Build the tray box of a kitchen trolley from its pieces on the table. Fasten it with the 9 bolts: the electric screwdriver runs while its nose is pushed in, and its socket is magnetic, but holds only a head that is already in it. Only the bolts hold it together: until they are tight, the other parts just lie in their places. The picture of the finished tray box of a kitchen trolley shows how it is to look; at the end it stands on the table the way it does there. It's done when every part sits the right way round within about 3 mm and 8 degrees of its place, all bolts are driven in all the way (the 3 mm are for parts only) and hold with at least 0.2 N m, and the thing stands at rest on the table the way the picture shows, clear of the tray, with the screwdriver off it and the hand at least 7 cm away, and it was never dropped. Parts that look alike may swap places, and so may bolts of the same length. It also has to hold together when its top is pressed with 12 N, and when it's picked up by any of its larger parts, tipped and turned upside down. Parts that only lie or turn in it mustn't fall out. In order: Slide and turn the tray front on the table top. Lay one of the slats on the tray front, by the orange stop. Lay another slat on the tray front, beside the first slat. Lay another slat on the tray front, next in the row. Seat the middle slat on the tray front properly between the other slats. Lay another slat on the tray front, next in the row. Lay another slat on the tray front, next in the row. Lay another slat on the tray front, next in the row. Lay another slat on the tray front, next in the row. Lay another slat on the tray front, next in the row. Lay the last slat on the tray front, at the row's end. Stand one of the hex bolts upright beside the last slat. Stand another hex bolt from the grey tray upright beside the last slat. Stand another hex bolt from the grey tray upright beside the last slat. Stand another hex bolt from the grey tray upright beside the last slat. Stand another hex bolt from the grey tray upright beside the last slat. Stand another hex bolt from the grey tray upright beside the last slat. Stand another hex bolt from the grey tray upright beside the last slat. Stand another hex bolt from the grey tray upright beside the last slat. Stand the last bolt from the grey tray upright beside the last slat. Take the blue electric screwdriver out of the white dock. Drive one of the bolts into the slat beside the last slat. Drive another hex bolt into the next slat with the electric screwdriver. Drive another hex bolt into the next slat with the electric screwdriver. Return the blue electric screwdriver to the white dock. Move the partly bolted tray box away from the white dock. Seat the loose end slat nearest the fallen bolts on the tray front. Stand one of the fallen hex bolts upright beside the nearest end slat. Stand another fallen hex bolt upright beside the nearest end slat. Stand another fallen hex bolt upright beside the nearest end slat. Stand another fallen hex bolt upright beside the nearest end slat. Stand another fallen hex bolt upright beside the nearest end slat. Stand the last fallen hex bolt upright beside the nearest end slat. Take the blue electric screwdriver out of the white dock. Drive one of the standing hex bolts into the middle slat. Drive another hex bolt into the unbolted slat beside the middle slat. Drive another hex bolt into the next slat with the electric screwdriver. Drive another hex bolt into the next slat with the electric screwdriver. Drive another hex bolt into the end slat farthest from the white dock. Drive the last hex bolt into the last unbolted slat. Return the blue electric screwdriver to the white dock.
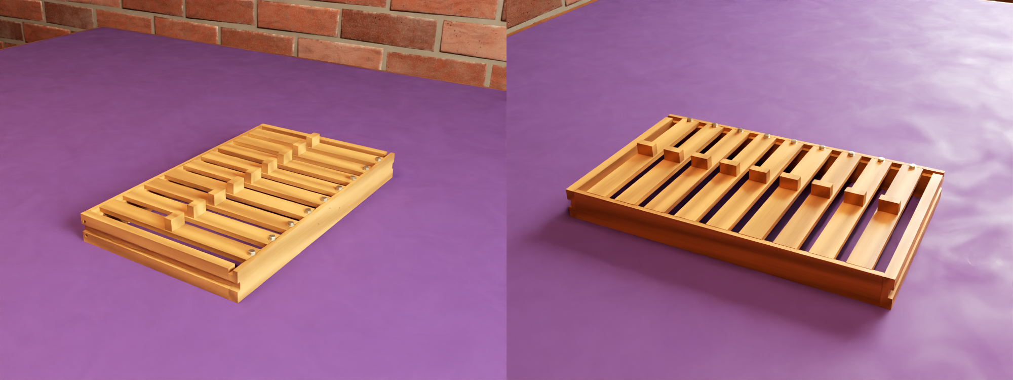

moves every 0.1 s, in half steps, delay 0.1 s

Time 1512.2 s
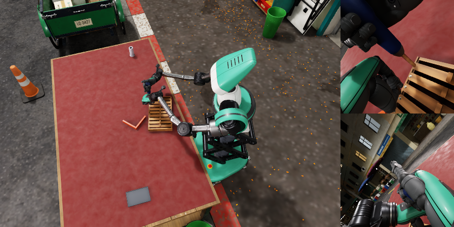C555 R458840534519491402402490482000t567595580i522543580m505537575r488534569l472542573e556861580 L455880533500600500583500444000t521456580i517453624m506457574r491460566l477461560e522837449

R499506498
hold
hold
R500506500
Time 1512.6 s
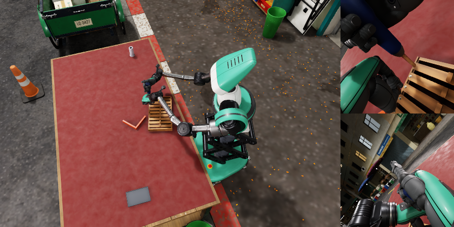C555 R458840534519491402402490482000t567595580i522543580m505537575r488534569l472542573e556862580 L455880533500600500583500444000t521456580i517453624m506457574r491460566l477461560e522837449

hold
R500508500
hold
hold
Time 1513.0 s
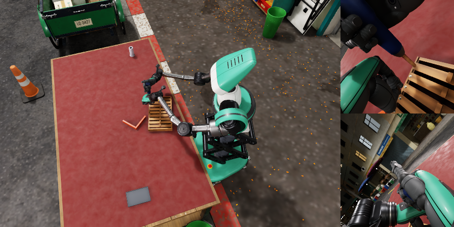C555 R458840534519491402402490482000t567595580i522543580m505537575r488534569l472542573e556862580 L455880533500600500583500444000t521456580i517453624m506457574r491460566l477461560e522837449

hold
hold
Re493522444
hold
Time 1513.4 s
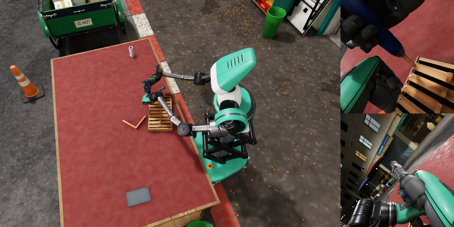C555 R458840534519491402402490482000t567595580i522543580m505537575r488534569l472542573e556862580 L455880533500600500583500444000t521456580i517453624m506457574r491460566l477461560e522837449

hold
hold
R500508500
hold
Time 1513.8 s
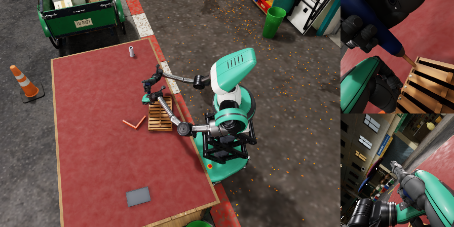C555 R458840534519491402402490482000t567595580i522543580m505537575r488534569l472542573e555864573 L455880533500600500583500444000t521456580i517453624m506457574r491460566l477461560e522837449

R499508498
hold
R500508500
hold
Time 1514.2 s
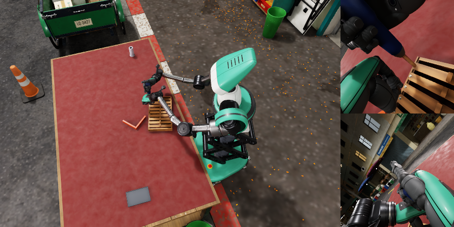C555 R458841534519491402402490482000t567595580i522543580m505537575r488534569l472542573e555864573 L455880533500600500583500444000t521456580i517453624m506457574r491460566l477461560e522837449

R500508500
hold
R500510500
hold
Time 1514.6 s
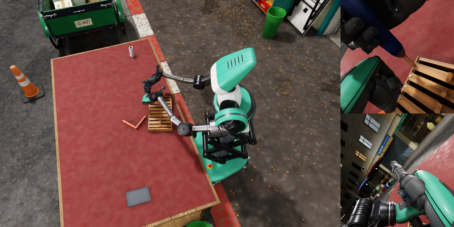C555 R458841534519491402402490482000t567595580i522543580m505537575r488534569l472542573e555864573 L455880533500600500583500444000t521456580i517453624m506457574r491460566l477461560e522837449

hold
hold
hold
hold
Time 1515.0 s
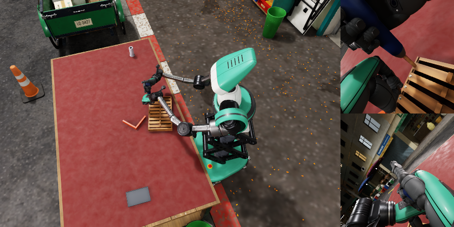C555 R458841534519491402402490482000t567594580i522543580m505537575r488534569l472542573e555864573 L455880533500600500583500444000t521456580i517453624m506457574r491460566l477461560e522837449

hold
R498510501r500502495
Ri500500495m500502493r500502495l500500499
hold
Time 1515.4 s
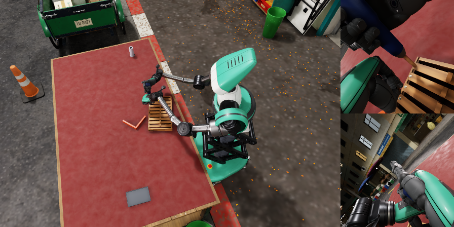C555 R458841534519491402402490482000t567594580i522543580m505536575r488534568l472542573e555864573 L455880533500600500583500444000t521456580i517453624m506457574r491460566l477461560e522837449

hold
hold
hold
hold
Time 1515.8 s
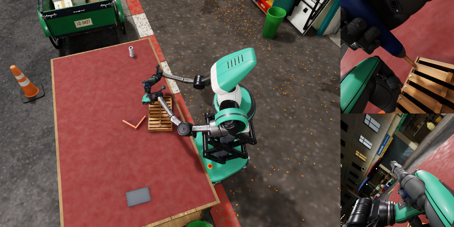C555 R458841534519491402402490482000t567594580i521543580m505536574r488534568l472542573e555864573 L455880533500600500583500444000t521456580i517453624m506457574r491460566l477461560e522837449

hold
hold
hold
hold
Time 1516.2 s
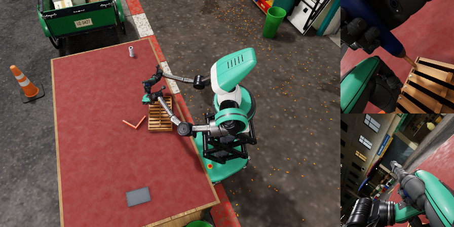C555 R458841534519491402402490482000t567594580i521543580m505536574r488534568l472542573e555864573 L455880533500600500583500444000t521456580i517453624m506457574r491460566l477461560e522837449

Re495510464
hold
R499508498
hold
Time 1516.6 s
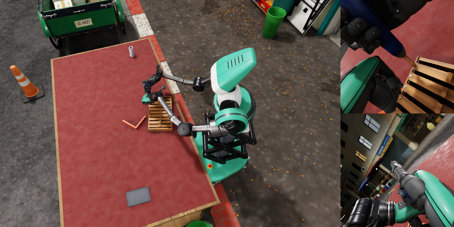C555 R458841534519491402402490482000t567594580i521543580m505536574r488534568l472542573e554865569 L455880533500600500583500444000t521456580i517453624m506457574r491460566l477461560e523837449

R498506501
R498502501
R497500502
R492496507
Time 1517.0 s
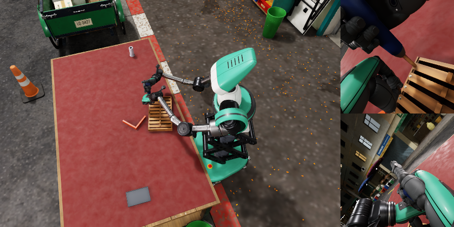C555 R458841534519491402402490482000t567594580i521543580m505536574r488534568l472542573e554865569 L455880533500600500583500444000t521456580i517453624m506457574r491460566l477461560e523837449

R486494515493500495500
R477496525486500487500
R470498531479500480500
R462498538477500476500
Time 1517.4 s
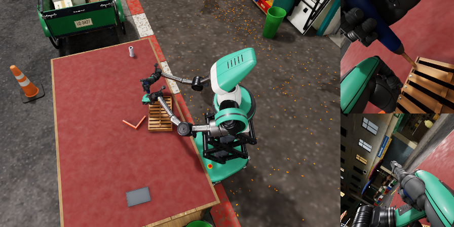C555 R454839537518482403402496483000t567594580i521543580m505536574r488534568l472542573e551864569 L455880533500600500583500444000t521456580i517453624m506457574r491460566l477461560e523837449

R460500539476500475500
R462502538474500476500
R468502532478500478500
R475496524485500486500
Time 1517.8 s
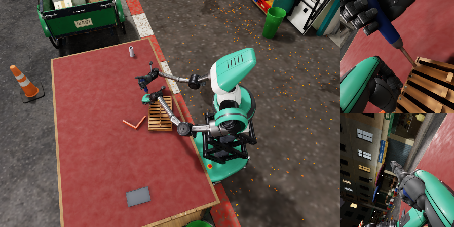C555 R446838546513463408402510482000t567594580i521542579m505536574r488533568l472542573e545858570 L454880533500600500583500444000t521456580i517453624m506457574r491460566l477461560e522837449

R483488514491502492500
R492478507
R503472498502500499500
R511464491504500502500
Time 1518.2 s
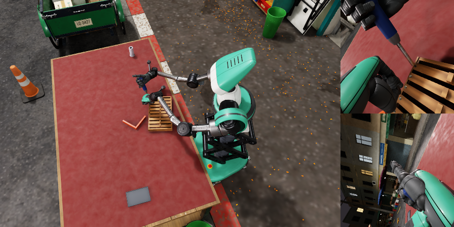C555 R443835549511457410403515481000t567595580i521542579m505536574r488533568l472542573e542856570 L454880533500600500583500444000t521456580i517453624m506457574r491460566l477461560e522837449

R520458482509500508500
R528452472517500518500
R534446467523500524500
R540444461526500524500
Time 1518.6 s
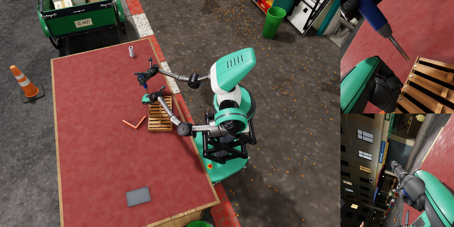C555 R447827544514466407402507483000t567595580i521542579m505536574r488533568l472542573e545858571 L454880533500600500583500444000t521456580i517453624m506457574r491460566l477461560e522837449

R540442461525500523500
R536450466521500520500
R529460474516500516500
R520472482511500512500
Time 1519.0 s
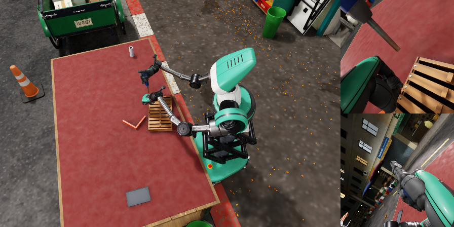C555 R456816536518485403402494483000t567595580i521542579m505536574r488533568l472542573e547859572 L454880533500600500583500444000t521456580i517453624m506457574r491460566l477461560e523837449

R510484490507498508500
R505492497
hold
hold
hold
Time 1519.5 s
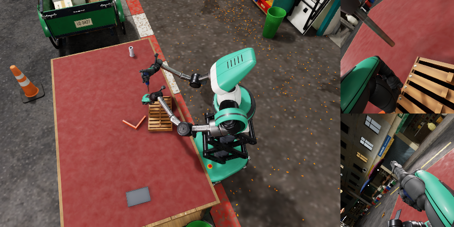C555 R458814535519489402402491482000t567595580i521542579m505536574r488533568l472542573e548859573 L454880533500600500583500444000t521456580i517453624m506457574r491460566l477461560e523837449

hold
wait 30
L501498490
L501496478
L504492459
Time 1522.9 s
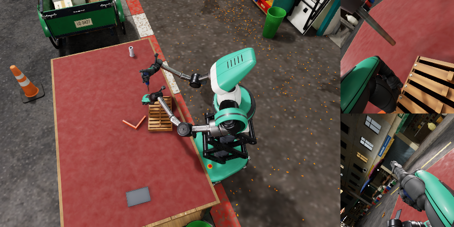C555 R458814535519489402402491482000t567595580i521542579m505536574r488533568l472542573e548859573 L454880532500600500583500444000t521456580i517453624m506457574r491460566l477461560e522837448

L507488436e497506435
L509488416
L509486404
L511486399
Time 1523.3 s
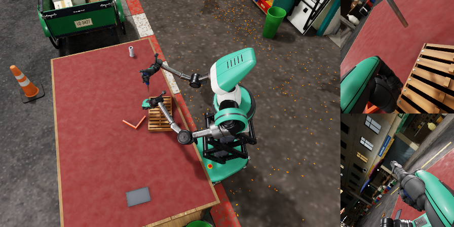C555 R457814535519489402402491482000t567595580i521542579m505536574r488533568l472542573e548859573 L456878517500600500583501444000t521456580i517453624m506457574r491460566l477461560e523839435

L513484398
L513486398
L510484397e527492415
L510484397
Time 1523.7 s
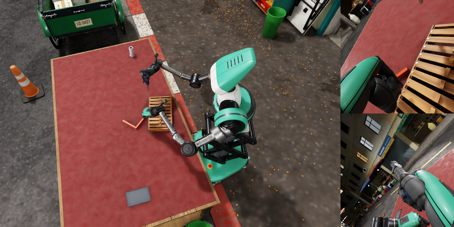C555 R458814535519489402402491482000t567595580i521542579m505536574r488533568l472542573e548859573 L458875495499600501583501444000t521456580i517453624m506457574r491460566l477461560e527841416

L510484397
L508486405
L508488417
L506490439
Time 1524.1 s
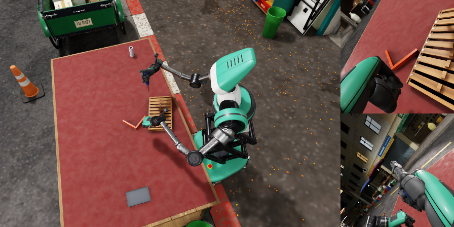C555 R458814534519489402402491482000t567595580i521542579m505536574r488533568l472542573e548859573 L460871472500600501583501444000t521456580i517453624m506457574r491460566l477461560e537838396

L505494460
L503496482
hold
hold
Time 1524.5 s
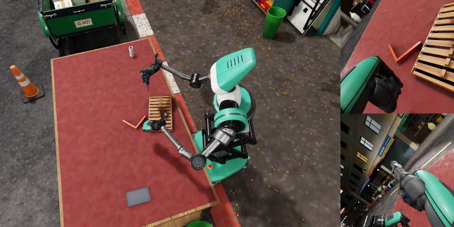C555 R458814535519489402402491482000t567595580i521542579m505536574r488533568l472542573e548859573 L461870467500600500583500444000t521456580i517453624m506457574r491460566l477461560e539837393

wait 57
L501498497
R502496499 L501492490500498500500
R502496499503500501500 L501484478
L504474463500494500500
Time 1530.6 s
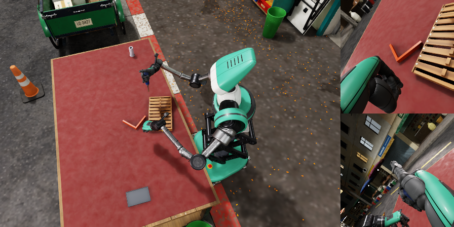C555 R458814534519489402402491482000t567595580i521542579m505536574r488533568l472542573e548859573 L461869466500600500583500444000t521456580i517453624m506457574r491460566l477461560e539837392

L505464449500492500500
L506454434500490500500e524468461
L508448426500490500500
L508444422500488500500
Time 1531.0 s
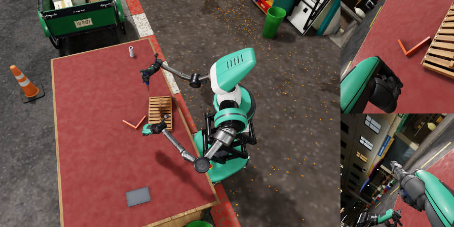C555 R458814534519490402402491482000t567595580i521542579m505536574r488533568l472542573e547859573 L462860451500600500587501451000t521456580i517453624m506457574r491460566l477461560e545830384

L510444421502488499500
L508444422501488497500
L507446424499490498500
L507444424500490500500
